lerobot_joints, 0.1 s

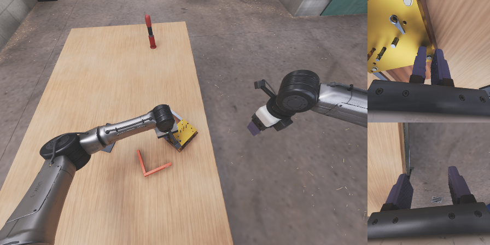R joints 103 55 -103 119 95 -84 -145, 450 -251 271, 0 0 -100, 46 -89 0, 60. L joints 58 27 -79 95 62 -88 89, 496 90 56, 0 0 -100, -39 92 0, 12. Torso joints 333. Base. Head 2 62. Camera 224 2 703, 47 2 -88, 3 -100 0
{"right_j1.pos": 102.5, "right_j2.pos": 55.2, "right_j3.pos": -103.4, "right_j4.pos": 119.0, "right_j5.pos": 94.9, "right_j6.pos": -83.9, "right_j7.pos": -144.7, "right_grip.pos": 64, "left_j1.pos": 58.5, "left_j2.pos": 26.8, "left_j3.pos": -79.3, "left_j4.pos": 95.1, "left_j5.pos": 61.9, "left_j6.pos": -88.4, "left_j7.pos": 89.1, "left_grip.pos": 13, "t1.pos": 333.2, "forward.pos": 0.0, "left.pos": 0.0, "turn_left.pos": 0.0, "pan.pos": 2.0, "tilt.pos": 62.1}

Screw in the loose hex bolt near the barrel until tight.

{"right_j1.pos": 102.5, "right_j2.pos": 55.3, "right_j3.pos": -103.4, "right_j4.pos": 119.0, "right_j5.pos": 94.9, "right_j6.pos": -83.9, "right_j7.pos": -144.7, "right_grip.pos": 64, "left_j1.pos": 54.8, "left_j2.pos": 26.0, "left_j3.pos": -74.1, "left_j4.pos": 95.0, "left_j5.pos": 59.0, "left_j6.pos": -91.6, "left_j7.pos": 116.4, "left_grip.pos": 13, "t1.pos": 333.2, "forward.pos": 0.0, "left.pos": 0.0, "turn_left.pos": 0.0, "pan.pos": 1.8, "tilt.pos": 62.0}
